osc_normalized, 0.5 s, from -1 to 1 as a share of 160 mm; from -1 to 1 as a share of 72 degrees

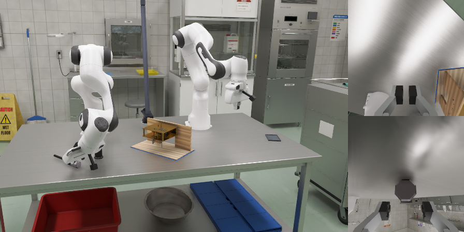R 578 -447 46, -49 -41 -77, 64 -77 0, 47. L 499 421 250, 0 0 -100, 54 -84 0, 8. Camera 2079 -364 663, -93 25 -26, 25 97 2

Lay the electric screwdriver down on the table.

[0.118, 0.099, 0.175, 0.000, 0.000, 0.000, -0.16, 0.000, 0.000, 0.000, 0.000, 0.000, 0.000, 0.77]
